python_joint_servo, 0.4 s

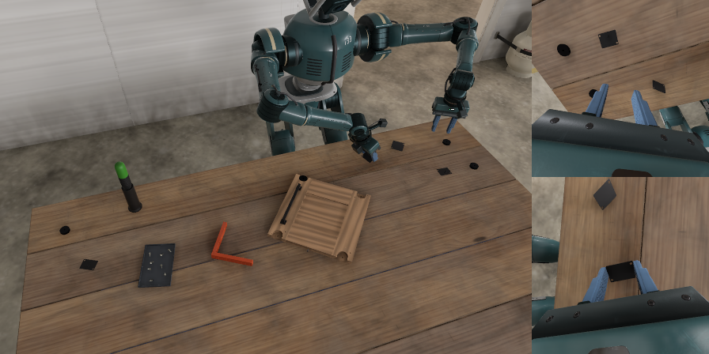R joints 92 16 -109 99 -78 45 -31, 389 79 819, -10 46 -88, 96 28 4, 45. L joints 112 68 -114 109 -84 84 9, 419 340 903, 0 0 -100, -50 -87 0, 42. Torso joints 320. Base. Camera 1299 -617 1847, -65 21 -73, 30 95 0
right.servo_j([1.600, 0.280, -1.900, 1.721, -1.366, 0.790, -0.545])
right.gripper.move(0.045)
left.servo_j([1.961, 1.194, -1.990, 1.908, -1.458, 1.474, 0.157])
left.gripper.move(0.042)
torso.move(0.320)
base.move(0.000, 0.000, 0.000)

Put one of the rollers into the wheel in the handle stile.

right.servo_j([1.704, 0.453, -1.930, 1.853, -1.364, 0.936, -0.746])
right.gripper.move(0.034)
left.servo_j([1.896, 1.381, -2.032, 1.906, -1.564, 1.420, -0.011])
torso.move(0.322)
